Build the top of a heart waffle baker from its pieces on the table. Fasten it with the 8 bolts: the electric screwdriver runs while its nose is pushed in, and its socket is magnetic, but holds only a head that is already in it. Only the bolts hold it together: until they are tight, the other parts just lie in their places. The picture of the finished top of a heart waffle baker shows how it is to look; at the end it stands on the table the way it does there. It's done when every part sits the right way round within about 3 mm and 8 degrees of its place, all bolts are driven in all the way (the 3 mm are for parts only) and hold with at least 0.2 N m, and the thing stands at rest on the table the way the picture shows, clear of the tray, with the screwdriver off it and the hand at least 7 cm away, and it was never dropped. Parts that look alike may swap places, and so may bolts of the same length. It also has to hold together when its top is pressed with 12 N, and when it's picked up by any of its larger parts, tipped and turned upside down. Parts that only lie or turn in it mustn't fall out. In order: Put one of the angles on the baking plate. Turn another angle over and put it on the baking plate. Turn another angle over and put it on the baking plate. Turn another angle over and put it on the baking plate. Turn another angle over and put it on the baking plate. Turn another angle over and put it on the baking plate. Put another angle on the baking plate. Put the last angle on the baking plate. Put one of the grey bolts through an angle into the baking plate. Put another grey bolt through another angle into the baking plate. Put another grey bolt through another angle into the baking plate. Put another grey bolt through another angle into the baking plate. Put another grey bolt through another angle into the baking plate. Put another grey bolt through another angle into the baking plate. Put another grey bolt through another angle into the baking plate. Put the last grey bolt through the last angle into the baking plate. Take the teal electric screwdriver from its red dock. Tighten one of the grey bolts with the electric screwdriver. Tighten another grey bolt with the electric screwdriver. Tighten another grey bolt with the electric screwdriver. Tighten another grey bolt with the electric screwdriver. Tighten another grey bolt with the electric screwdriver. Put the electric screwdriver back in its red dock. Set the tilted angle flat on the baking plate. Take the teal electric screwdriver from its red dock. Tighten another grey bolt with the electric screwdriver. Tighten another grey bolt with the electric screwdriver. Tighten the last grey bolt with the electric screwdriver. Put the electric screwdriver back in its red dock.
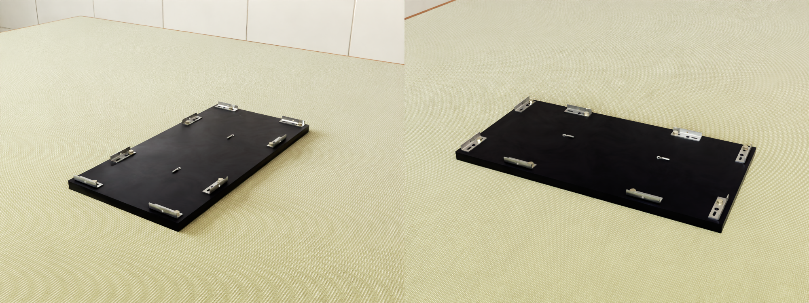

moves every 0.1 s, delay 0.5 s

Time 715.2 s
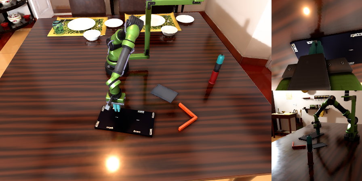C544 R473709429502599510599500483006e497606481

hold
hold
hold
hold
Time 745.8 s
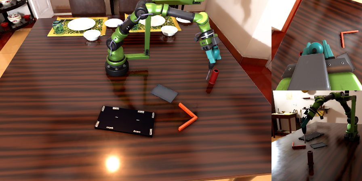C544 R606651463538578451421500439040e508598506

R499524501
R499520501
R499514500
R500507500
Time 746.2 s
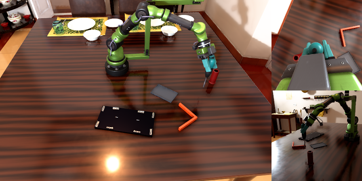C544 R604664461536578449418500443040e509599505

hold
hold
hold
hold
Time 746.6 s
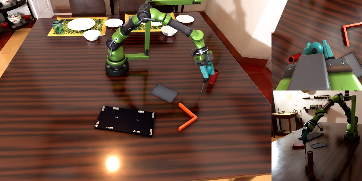C544 R604674461536578449418500442040e511601504

hold
R500500500
R500503501
R500503501
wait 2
R500500500
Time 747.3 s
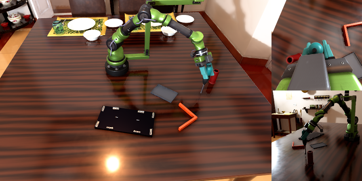C544 R604676461536578449418500442040e512602504

hold
R500500500
R500500500
R500501500
hold
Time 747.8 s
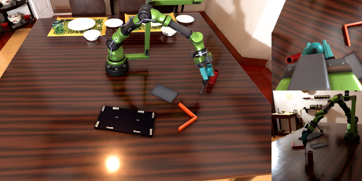C544 R604677461536578449418500442040e512602504

hold
R500500500
R500501500
hold
hold
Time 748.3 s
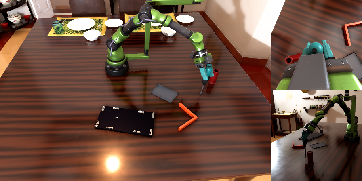C544 R604677461536578449418500442040e512602504

R500500501
hold
R500501500
hold
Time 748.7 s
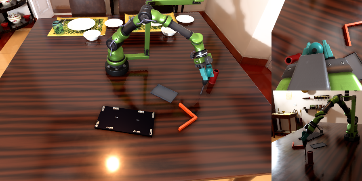C544 R604678461536578449418500443040e513603504

hold
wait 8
R500501500500500500509
hold
hold
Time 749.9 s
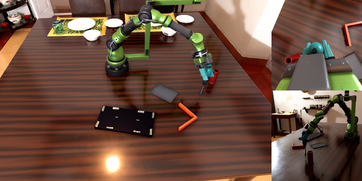C544 R604678461536578449418500442040e513603504

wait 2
R500501501501500501500
R499501501503500502500
R498502502506500504500
R498502503508500506500
R497502504510500507500
R497503503511500508500
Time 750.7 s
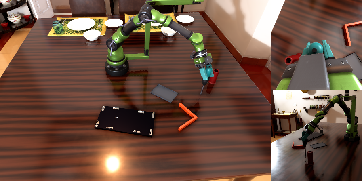C544 R604678461536578449418500442040e513603504

R497502504511500507500
R497501504509500506500
R498500502506500504500
R499500501503500503500
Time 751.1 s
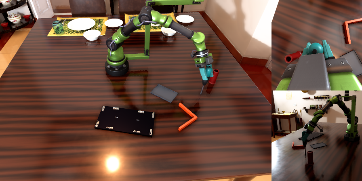C544 R603678462532583454418500442040e513604501

hold
hold
R500500500
hold
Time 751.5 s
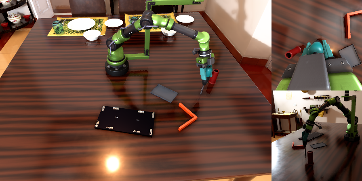C544 R602679464522593469418500443040e515608497

hold
R500500500500500500490
hold
hold
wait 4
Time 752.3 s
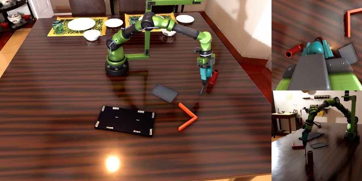C544 R602679464520594472418500443040e516609497

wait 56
R500497500
R500493500
R500483500
R499476499
R494475496
R487480492
R476489486500501500500
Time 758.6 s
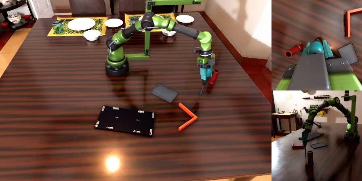C544 R602679464519594472418500443040e516609497

R465496480500502500500
R459499477500502500500
R456499476500502500500
R455500475500502501500
